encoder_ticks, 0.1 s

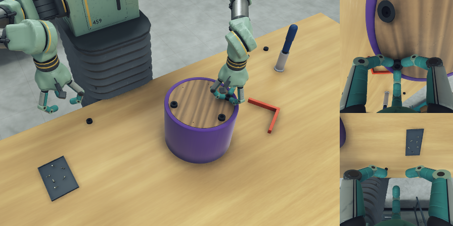R joints 118 56 -102 113 -110 116 -43, 430 -288 285, 0 0 -100, -50 -86 0, 44, tips 0 -30 132, 26 15 132, -26 15 132. L joints 111 25 -125 71 -88 87 -110, 604 214 194, 0 0 -100, -50 -86 0, 19, tips 0 20 132, 15 -6 132, -16 -7 131. Torso joints 324. Base. Camera 1130 -341 973, -56 34 -76, 51 86 0
3389,2681,893,3328,796,3369,1564,44,0,-30,132,26,15,132,-26,15,132,3317,2338,624,2859,1046,3043,796,19,0,20,132,15,-6,132,-16,-7,131,324,0,0,2048

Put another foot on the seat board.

3389,2681,893,3329,796,3369,1564,44,0,-31,132,26,14,132,-27,14,132,3312,2339,624,2860,1045,3039,799,5,0,16,130,11,-4,129,-11,-4,129,324,0,0,2048
